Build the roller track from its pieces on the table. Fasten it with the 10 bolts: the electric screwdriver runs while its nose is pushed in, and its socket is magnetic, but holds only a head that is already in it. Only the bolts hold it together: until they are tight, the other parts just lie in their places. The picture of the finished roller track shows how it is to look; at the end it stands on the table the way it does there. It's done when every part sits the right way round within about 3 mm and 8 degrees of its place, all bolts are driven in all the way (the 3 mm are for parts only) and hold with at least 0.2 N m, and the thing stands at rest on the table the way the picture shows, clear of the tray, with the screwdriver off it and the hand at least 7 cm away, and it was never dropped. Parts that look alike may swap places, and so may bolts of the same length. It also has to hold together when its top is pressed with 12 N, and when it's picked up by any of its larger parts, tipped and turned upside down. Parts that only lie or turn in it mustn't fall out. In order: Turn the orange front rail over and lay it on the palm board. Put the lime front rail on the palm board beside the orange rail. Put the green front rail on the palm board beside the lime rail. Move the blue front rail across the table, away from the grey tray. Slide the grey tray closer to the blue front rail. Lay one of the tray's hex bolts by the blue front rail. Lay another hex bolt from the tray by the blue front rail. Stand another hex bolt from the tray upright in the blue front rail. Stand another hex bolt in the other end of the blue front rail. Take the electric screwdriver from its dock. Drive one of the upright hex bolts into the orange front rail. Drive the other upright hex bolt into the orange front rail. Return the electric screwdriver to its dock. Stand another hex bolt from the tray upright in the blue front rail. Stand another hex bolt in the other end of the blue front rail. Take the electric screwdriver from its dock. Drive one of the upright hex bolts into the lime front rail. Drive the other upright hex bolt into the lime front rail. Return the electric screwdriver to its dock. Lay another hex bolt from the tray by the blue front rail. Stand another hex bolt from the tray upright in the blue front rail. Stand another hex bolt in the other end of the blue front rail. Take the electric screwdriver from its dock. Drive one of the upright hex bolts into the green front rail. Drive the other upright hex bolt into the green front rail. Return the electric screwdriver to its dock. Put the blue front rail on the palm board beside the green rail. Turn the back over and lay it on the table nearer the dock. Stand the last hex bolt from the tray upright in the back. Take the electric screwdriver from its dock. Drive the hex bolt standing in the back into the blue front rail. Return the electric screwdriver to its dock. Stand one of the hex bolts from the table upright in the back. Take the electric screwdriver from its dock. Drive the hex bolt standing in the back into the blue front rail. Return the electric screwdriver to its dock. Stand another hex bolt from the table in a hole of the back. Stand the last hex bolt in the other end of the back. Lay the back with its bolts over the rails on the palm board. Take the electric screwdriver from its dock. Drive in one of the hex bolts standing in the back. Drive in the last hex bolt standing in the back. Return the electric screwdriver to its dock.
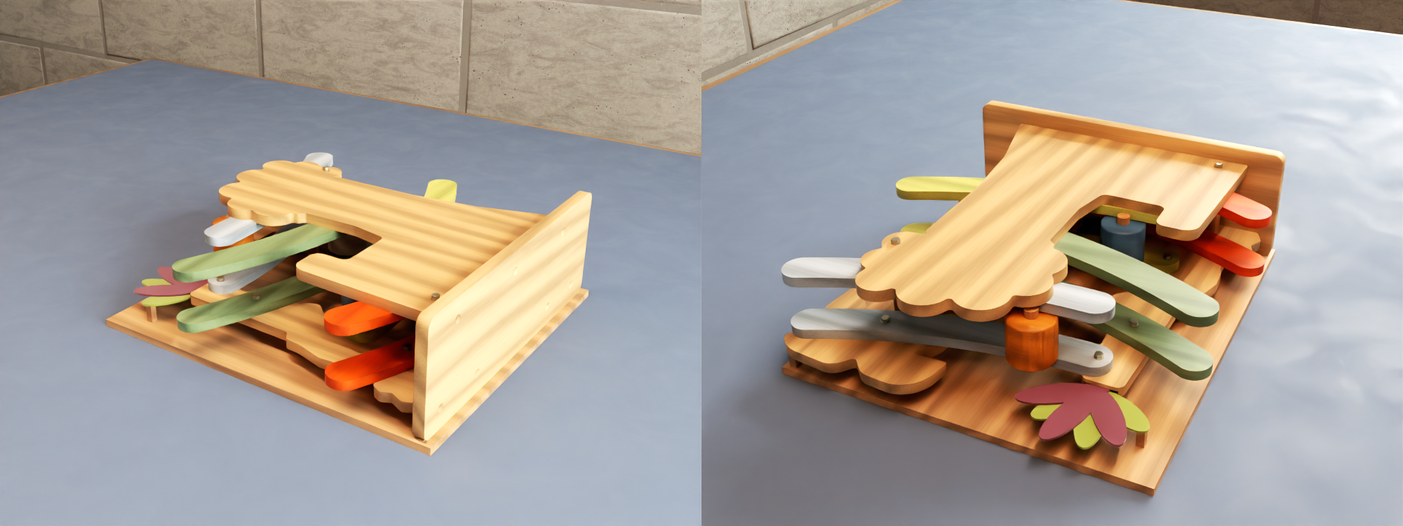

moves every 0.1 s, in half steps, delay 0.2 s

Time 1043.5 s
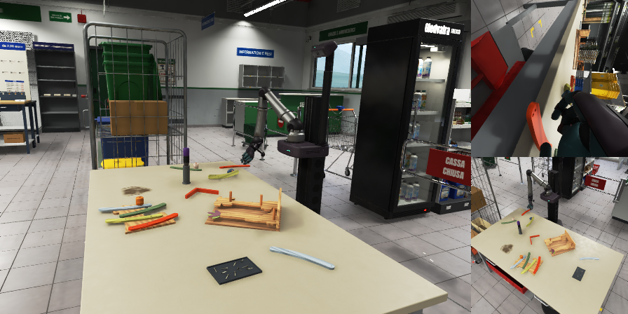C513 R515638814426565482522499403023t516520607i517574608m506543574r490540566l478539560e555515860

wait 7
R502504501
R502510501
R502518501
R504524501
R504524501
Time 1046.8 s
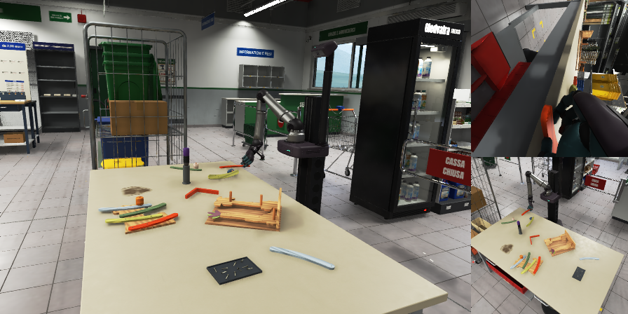C513 R515643815426565482523499403011t517528606i517565608m506544566r490540558l479539553e552520863

R503486499m500501498r500501499l500501499
R500480500r499501499l500501499
R502474501m500501499
R503476499r500501499l500501499
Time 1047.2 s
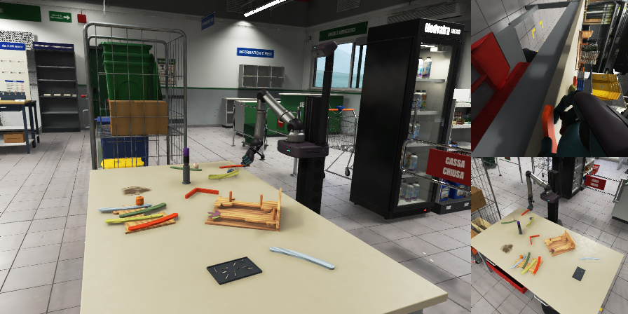C513 R515641815426565482523499403012t518528607i517565608m506544563r490541557l479541552e553518862

R503480499r500502499
R503488499
hold
hold
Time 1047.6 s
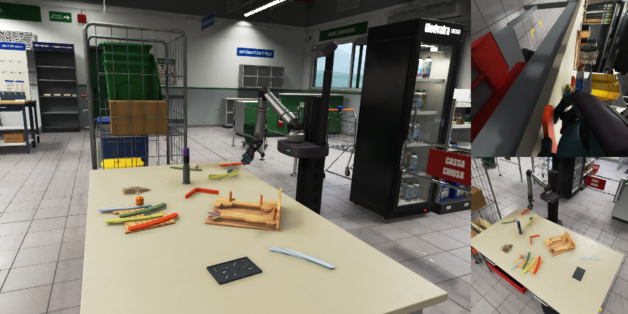C513 R515638815426565482523499403012t518528607i517565608m506545563r490543556l478542551e555515860

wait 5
Rt500510496
hold
hold
hold
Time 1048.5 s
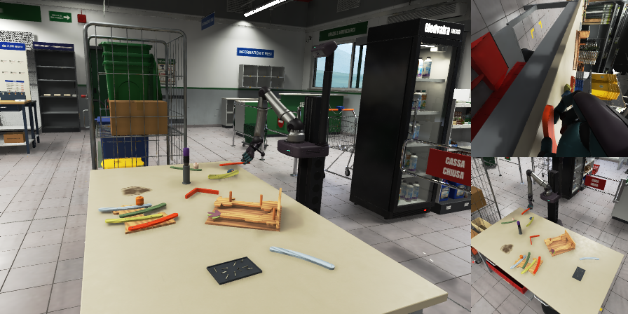C513 R515637815426565482523499403012t518528607i517565608m506545563r490543556l478542551e555515860

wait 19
Ri502488494
hold
Rt499510495
hold
hold
R502498501
R502490501
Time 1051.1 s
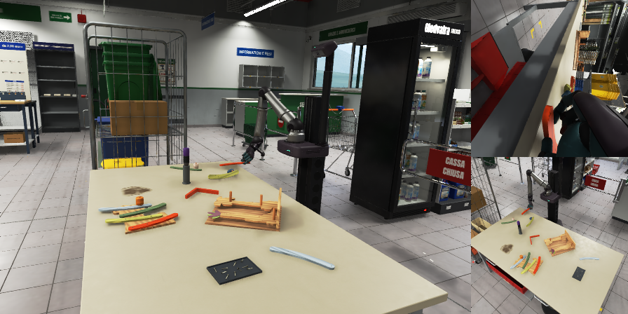C513 R515637815426565482523499403012t517528607i517565608m506545563r490543556l478542551e555515860

R502480501
R500472500
R500472500
R500480500
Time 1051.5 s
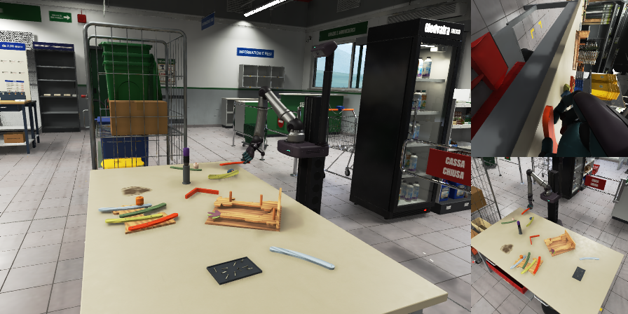C513 R515635815426565482523499403012t517528607i517565608m506545563r490543556l478542551e556512858

R501490498
hold
hold
hold
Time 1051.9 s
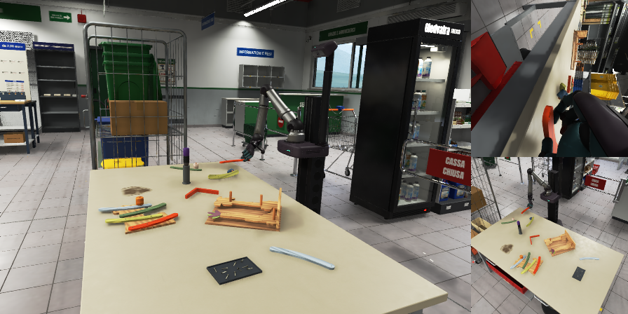C513 R515632815426565482523499403012t517528607i517565608m506545563r490543556l478542551e557510857

hold
B500498500
B500491500
B499478500
B498465500
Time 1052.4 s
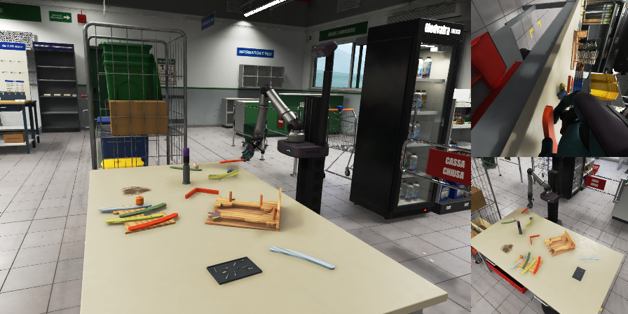C513 R515632816426565482523499403012t517528607i517565608m506545563r490543556l478542551e557510858

B497453500
B497445499
Rt501510496 B497439499
B497436500
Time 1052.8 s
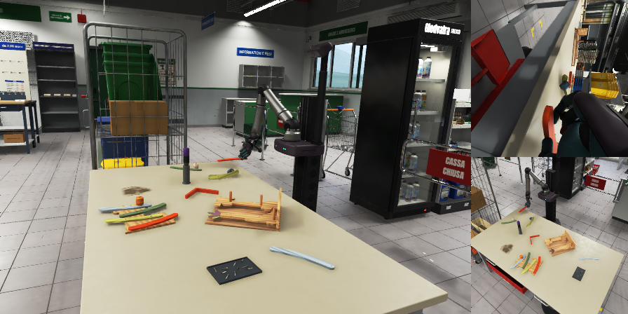C513 R509632833426565482523499403012t517528607i517565608m506545563r490543556l478542551e551510875

B496435500
B496437500
B497442499
B498450499
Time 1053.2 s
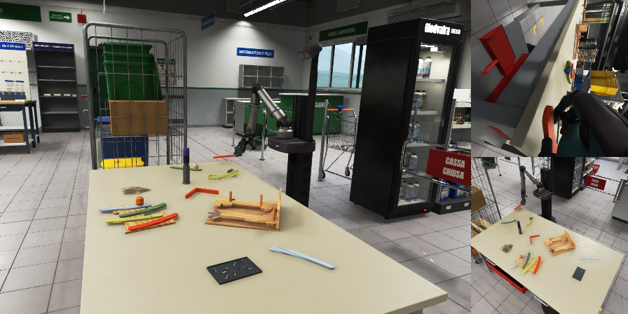C513 R500632859426565482523499403012t517528607i517565608m506545563r490543556l478542551e542510901

B498460500
B498472500
B499485500
hold
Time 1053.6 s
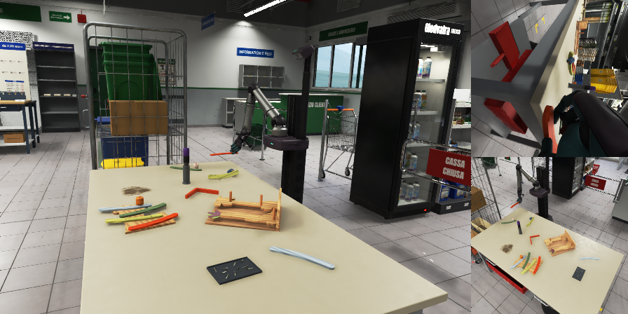C513 R494632876426565482523499403012t517528607i517565608m506545563r490543556l478542551e536510918

hold
hold
hold
hold
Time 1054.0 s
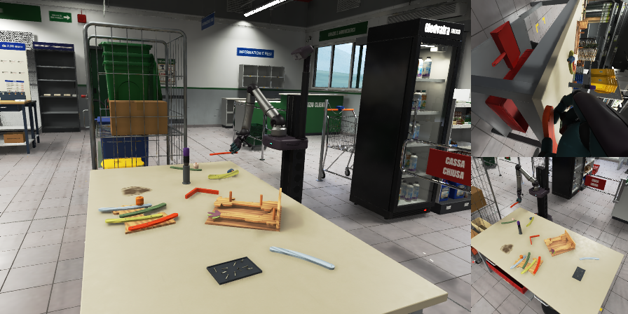C513 R493632876426565482523499403012t517528607i517565608m506545563r490543556l478542551e536510919

hold
hold
hold
hold
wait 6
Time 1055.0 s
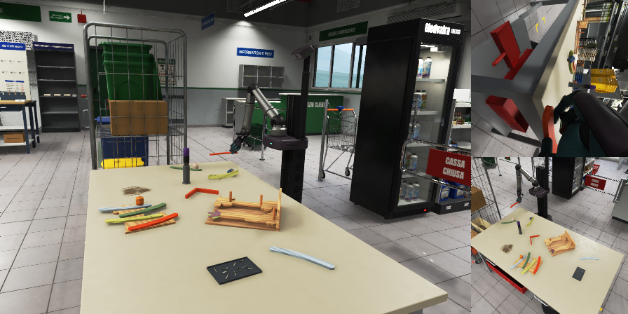C513 R493632877426565482523499403012t517528607i517565608m506545563r490543556l478542551e536510919

hold
hold
hold
hold
hold
hold
hold
Rt500510496
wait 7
R501496498
R502490497503498499500
R502480489509496497500
R504464476516492494500
R503450459524490492500
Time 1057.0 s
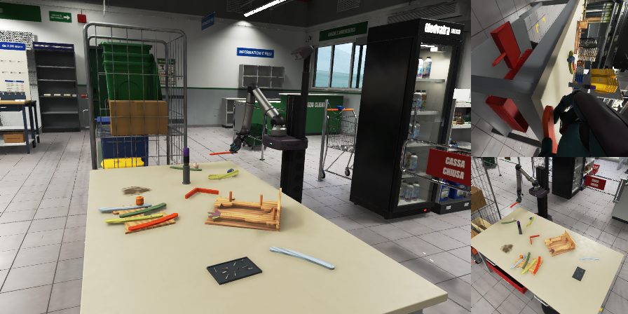C513 R493631876427566482524501403012t517528607i517565608m506545563r490543556l478542551e536508917

R504438440532488492500
R505432427538486494500
R509432420541484496500
R513438415543484500500
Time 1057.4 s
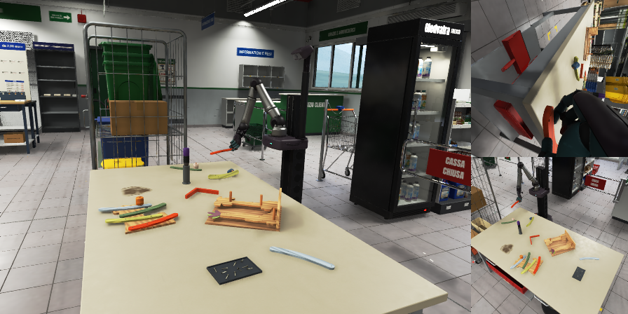C513 R494622868431572489531516406012t517528607i517565608m506545563r490543556l478542550e544494900

R519450412543484504500
R523462410542486509500
R525474411540488512500
R524484416538490515500
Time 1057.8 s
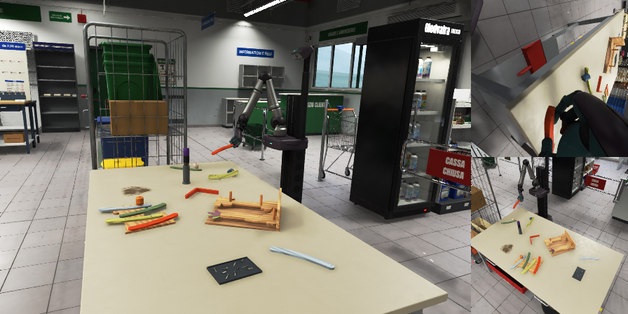C513 R496613853431572501539539417012t517528607i517565608m506545563r490543556l478542551e559485882

R526494424534490518500
R525500433528492519500
R525506440526494519500e488504468
R527510444524496518500
